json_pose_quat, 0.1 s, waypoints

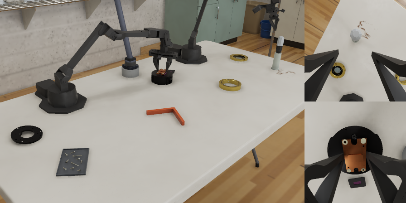R 185 66 64, -1 -1 -100, -90 -44 1, 41. L 478 696 252, 20 12 -97, 48 -88 -1, 66. Camera 1310 -1138 703, -63 63 -45, 70 71 2
{"right": {"position": [0.185, 0.066, 0.064], "rotation": [0.008, 0.849, -0.528, 0.000], "gripper": 0.041}, "left": {"position": [0.478, 0.696, 0.252], "rotation": [0.034, -0.963, -0.244, -0.113], "gripper": 0.066}}

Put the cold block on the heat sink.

{"right": {"position": [0.186, 0.067, 0.064], "rotation": [0.006, 0.850, -0.526, -0.002], "gripper": 0.050}, "left": {"position": [0.478, 0.695, 0.252], "rotation": [0.034, -0.963, -0.243, -0.111]}}
